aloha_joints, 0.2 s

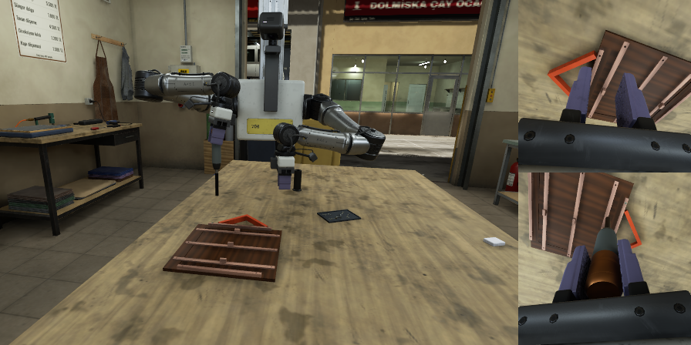R joints 103 40 -95 109 93 -99 -41, 500 -191 1094, 7 -19 -98, -94 -33 0, 30. L joints 70 22 -77 104 73 -99 -11, 478 39 941, 1 1 -100, 100 3 1, 30. Torso joints 331. Base. Camera 1459 -54 1235, -97 1 -25, 0 100 2
[1.224, 0.391, -1.350, 1.808, 1.271, -1.726, -0.188, 0.32, 1.802, 0.693, -1.658, 1.900, 1.621, -1.722, -0.717, 0.32, 0.331, 0.000, 0.000, 0.000]

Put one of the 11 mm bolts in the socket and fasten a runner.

[1.223, 0.391, -1.350, 1.808, 1.272, -1.726, -0.187, 0.32, 1.804, 0.693, -1.657, 1.902, 1.621, -1.723, -0.716, 0.00, 0.331, -0.001, -0.008, 0.106]
